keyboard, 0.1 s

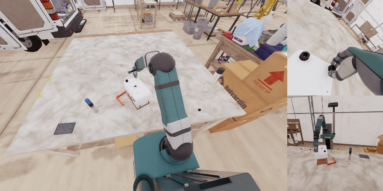R -76 629 701, 0 100 0, -31 0 95, 18, tips 15 30 124, 24 64 125, 6 63 125. Base. Camera 846, 0 80 59, 100 0 0

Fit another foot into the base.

> f2 x15
